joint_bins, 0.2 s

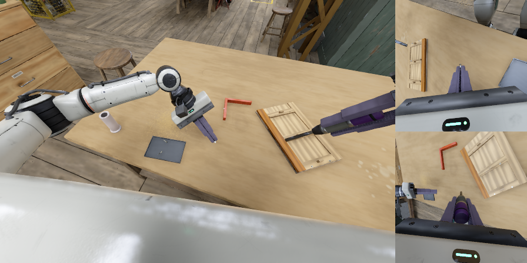R joints 53 82 -37 115 -69 86 51, 392 -297 235, 13 45 -89, -25 -85 -46, 29. L joints 63 32 -74 98 93 -69 83, 413 -8 75, -16 -55 -82, -47 77 -43, 2. Torso joints 331. Base. Camera 140 10 527, 54 8 -84, 14 -99 0

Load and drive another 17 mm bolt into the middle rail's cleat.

119 129 129 135 134 108 85 0 124 112 130 109 140 141 165 1 128 128 128 128
